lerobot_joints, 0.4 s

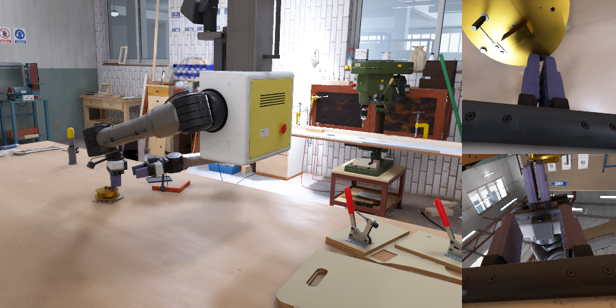R joints 42 31 -66 88 131 -13 98, 575 -22 97, 45 88 -14, -89 46 0, 46. L joints 72 13 -90 62 76 -79 -66, 617 58 58, 0 0 -100, 89 -45 0, 5. Torso joints 318. Base. Camera -716 1106 557, 56 -80 -22, -81 -58 1
{"right_j1.pos": 41.8, "right_j2.pos": 31.5, "right_j3.pos": -66.1, "right_j4.pos": 88.3, "right_j5.pos": 130.5, "right_j6.pos": -12.7, "right_j7.pos": 98.3, "right_grip.pos": 48, "left_j1.pos": 72.1, "left_j2.pos": 12.8, "left_j3.pos": -89.7, "left_j4.pos": 62.5, "left_j5.pos": 76.4, "left_j6.pos": -78.8, "left_j7.pos": -65.6, "left_grip.pos": 5, "t1.pos": 317.6, "forward.pos": 0.0, "left.pos": 0.0, "turn_left.pos": 0.0}

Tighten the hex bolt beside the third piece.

{"right_j1.pos": 42.0, "right_j2.pos": 29.8, "right_j3.pos": -65.9, "right_j4.pos": 86.5, "right_j5.pos": 130.3, "right_j6.pos": -13.0, "right_j7.pos": 98.0, "right_grip.pos": 48, "left_j1.pos": 72.1, "left_j2.pos": 12.8, "left_j3.pos": -89.7, "left_j4.pos": 62.4, "left_j5.pos": 76.4, "left_j6.pos": -78.7, "left_j7.pos": -65.7, "left_grip.pos": 0, "t1.pos": 317.6, "forward.pos": 0.0, "left.pos": 0.0, "turn_left.pos": 0.0}
